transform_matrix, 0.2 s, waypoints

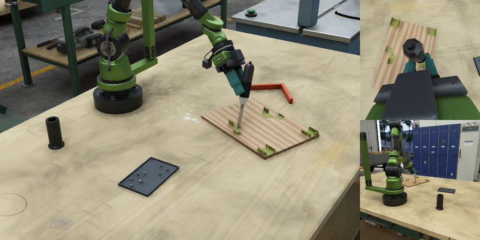R 431 97 888, 64 -20 -74, -3 -97 24, 28. Camera 1064 -1059 1503, -53 70 -48, 80 59 -2
matrix: 0.767 -0.032 0.640 0.431 0.129 -0.970 -0.204 0.097 0.628 0.240 -0.740 0.888; gripper: 0.028

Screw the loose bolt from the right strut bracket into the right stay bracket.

matrix: 0.766 -0.033 0.641 0.432 0.129 -0.970 -0.204 0.100 0.629 0.239 -0.739 0.888; gripper: 0.000
